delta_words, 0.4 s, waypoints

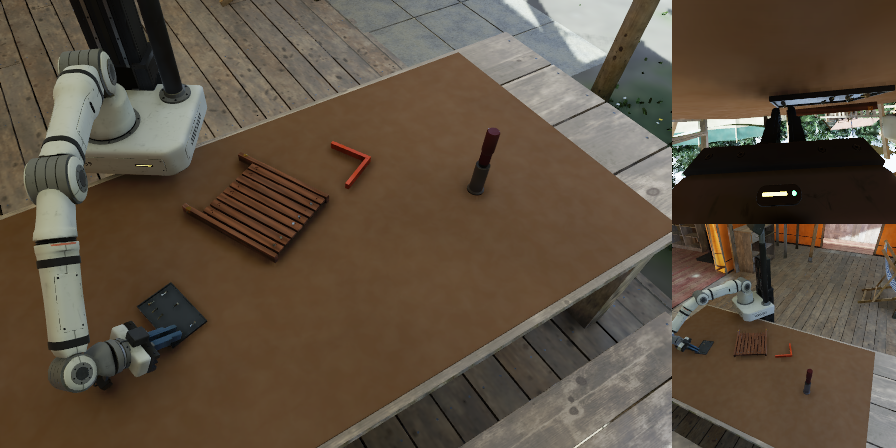R -359 1062 529, 61 50 61, -70 -1 71, 10. Base. Camera 1849, 0 78 62, 100 -1 0

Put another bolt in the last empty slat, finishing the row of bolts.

R left 3 down 10 away 4 cw 1 B500500500
